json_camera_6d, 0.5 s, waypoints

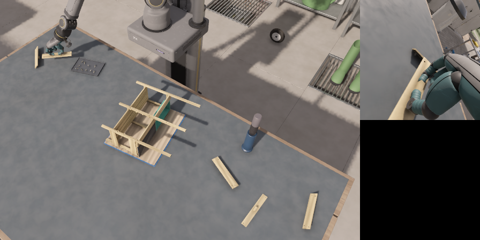R -624 -330 1588, -2 53 85, -99 9 -8, 6, tips 14 26 90, 15 53 91, 5 38 53. Base. Camera 1138, 1 -59 -81
{"arm": {"position": [-0.624, -0.330, 1.588], "rotation": [0.122, 0.846, -0.519, -0.992, 0.091, -0.085], "gripper": 0.006, "thumb": [0.014, 0.026, 0.090], "index": [0.015, 0.053, 0.091], "middle": [0.005, 0.038, 0.053]}, "base": [0.000, 0.000, 0.000]}

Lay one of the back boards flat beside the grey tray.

{"arm": {"position": [-0.605, -0.348, 1.596], "rotation": [0.657, 0.616, -0.434, -0.754, 0.538, -0.378], "gripper": 0.000, "thumb": [0.015, 0.030, 0.089], "index": [0.016, 0.048, 0.089], "middle": [0.005, 0.038, 0.053]}, "base": [0.000, 0.000, 0.000]}
